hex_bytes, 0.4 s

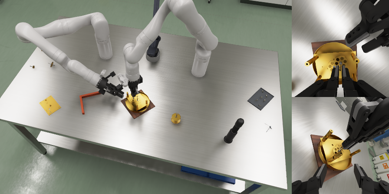R -164 1158 798, 84 45 -30, 7 -64 -76, 60. L -86 1135 787, -3 100 -6, -49 4 87, 6. Camera 1235, -1 83 56, 100 1 0

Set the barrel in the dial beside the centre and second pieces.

8008008008008008004BF81D7D95B8800800800761
